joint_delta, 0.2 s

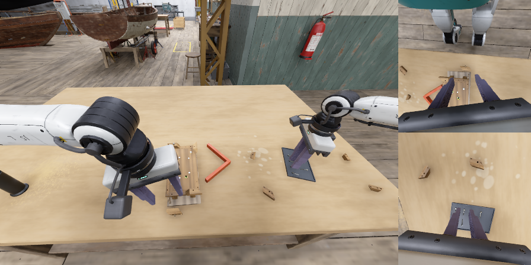R joints 107 63 -121 95 -84 73 -44, 464 -384 799, 0 0 -100, 96 -29 0, 26. L joints 93 37 -87 132 -89 85 -72, 319 80 878, 7 -12 -99, -22 97 -13, 64. Torso joints 283. Base. Camera 153 -3 1257, 73 -2 -68, -3 -100 0

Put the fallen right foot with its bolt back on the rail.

R500500500500500500499500 L516438488499503535492500 B500500500
